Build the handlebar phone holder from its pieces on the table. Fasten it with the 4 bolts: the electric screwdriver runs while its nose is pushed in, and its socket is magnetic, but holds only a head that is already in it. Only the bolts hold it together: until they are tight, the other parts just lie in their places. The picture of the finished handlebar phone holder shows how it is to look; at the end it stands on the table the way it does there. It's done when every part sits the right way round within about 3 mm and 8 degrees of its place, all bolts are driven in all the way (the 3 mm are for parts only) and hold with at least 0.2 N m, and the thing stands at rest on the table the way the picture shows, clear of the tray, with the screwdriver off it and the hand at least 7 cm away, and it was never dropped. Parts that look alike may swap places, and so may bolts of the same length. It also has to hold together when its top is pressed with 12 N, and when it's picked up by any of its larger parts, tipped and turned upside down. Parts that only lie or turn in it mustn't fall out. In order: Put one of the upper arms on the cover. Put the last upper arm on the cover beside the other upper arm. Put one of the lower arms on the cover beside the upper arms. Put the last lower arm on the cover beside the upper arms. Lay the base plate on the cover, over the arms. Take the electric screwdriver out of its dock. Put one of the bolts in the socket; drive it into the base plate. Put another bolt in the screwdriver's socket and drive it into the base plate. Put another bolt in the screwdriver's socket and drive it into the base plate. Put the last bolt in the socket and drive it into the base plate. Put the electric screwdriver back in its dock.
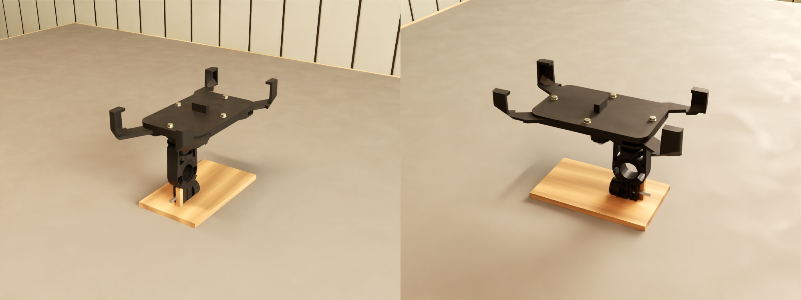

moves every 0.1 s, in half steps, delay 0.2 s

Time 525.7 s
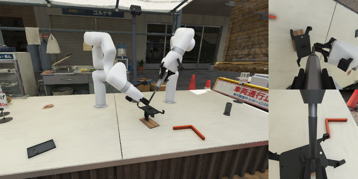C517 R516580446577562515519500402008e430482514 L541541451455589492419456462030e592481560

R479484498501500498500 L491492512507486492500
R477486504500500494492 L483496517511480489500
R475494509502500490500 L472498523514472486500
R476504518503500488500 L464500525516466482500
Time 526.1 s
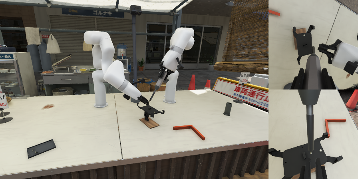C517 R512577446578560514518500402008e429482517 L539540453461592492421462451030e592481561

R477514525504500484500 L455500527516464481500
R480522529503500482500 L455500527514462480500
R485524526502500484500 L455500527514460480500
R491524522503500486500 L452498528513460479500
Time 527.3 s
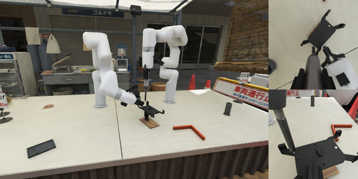C517 R511588456588544517519500402000e429483511 L517545467500600500467500406030e581481553

R516512504 L500518500
R513508501 L500512500
R508504501 L502508501
R504504501 L502504501
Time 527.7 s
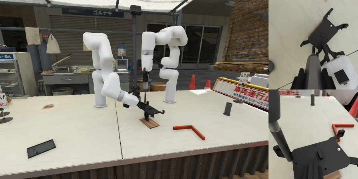C517 R514591456588544517519500402000e430484508 L517549468500600500467500406030e581481553

L500500500
hold
hold
hold
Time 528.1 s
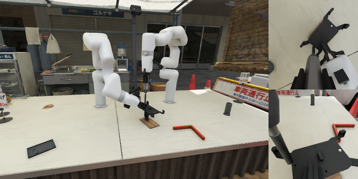C517 R515591457588544517519500402000e431484507 L517549468500600500467500406030e581481553

hold
hold
hold
hold
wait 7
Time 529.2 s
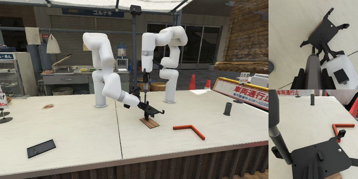C517 R515591457588544517519500402000e431484507 L517549468500600500467500406030e581481553

hold
hold
hold
hold
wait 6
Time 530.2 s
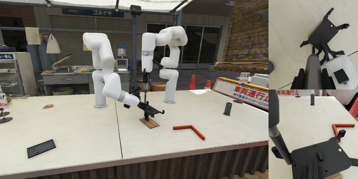C517 R515591457588544517519500402000e431484507 L517549468500600500467500406030e581481553

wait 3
L501500496
L503500493
L506502491
L504502495
L501504498
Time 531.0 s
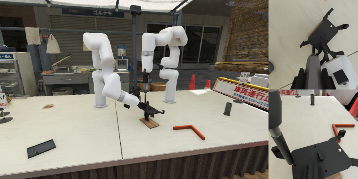C517 R515591457588544517519500402000e431484507 L517550467500600500467500406030e581481552

L500504500
L500502500
L500502500
hold
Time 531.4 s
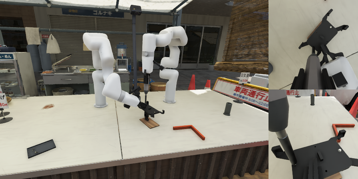C517 R515591457588544517519500402000e431484507 L518551466500600500467500406030e581481552

L500502500
L500502500
L500502500
L500502500
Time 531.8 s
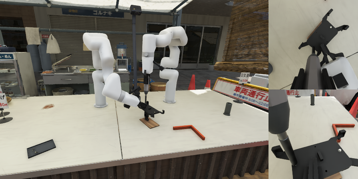C517 R515591457588544517519500402000e431484507 L517552466500600500467500406030e581481552

hold
hold
hold
hold
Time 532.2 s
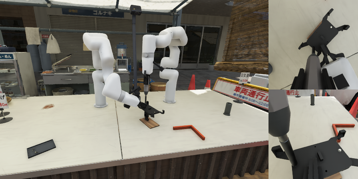C517 R515591457588544517519500402000e431484507 L517552466500600500467500406030e581481552

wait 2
L500498500
L500500500
hold
L499502502
L499502502
L501504503
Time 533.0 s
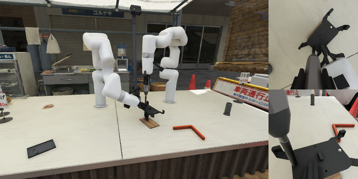C517 R515591457588544517519500402000e431484507 L517553466500600500467500406030e581481552

L502506501
L502508501
L502510501
L503512503
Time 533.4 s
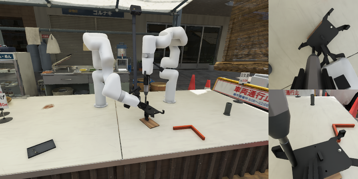C517 R515591457588544517519500402000e431484507 L517553466500600500467500406030e581481552

L503514503
hold
hold
L502512501
